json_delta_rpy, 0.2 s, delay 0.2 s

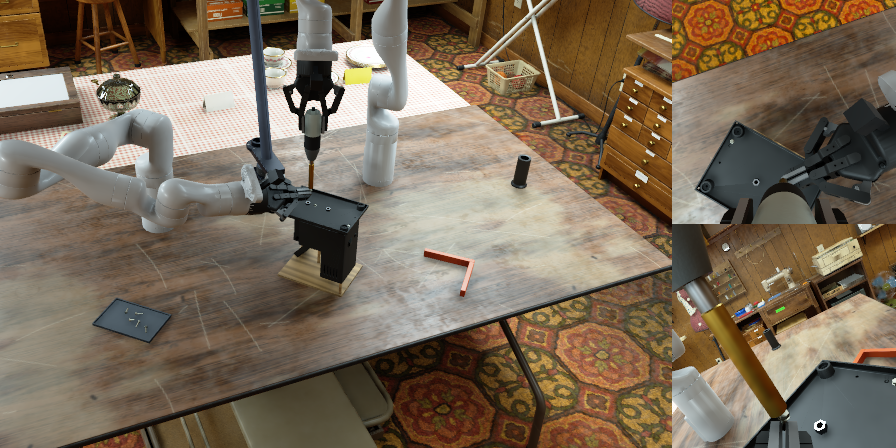R 398 -65 247, -10 97 -21, 88 -1 -47, 2. L 404 -42 432, 27 -10 -96, -34 -94 0, 36. Camera 1738 -633 1211, -73 36 -58, 41 91 5

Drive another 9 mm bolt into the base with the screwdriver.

{"right": {"position": {"x": 0.7, "y": 0.1, "z": -0.5}, "grip": 0.00}, "left": {"position": {"x": 1.4, "y": 0.9, "z": -1.8}, "grip": 0.00}}
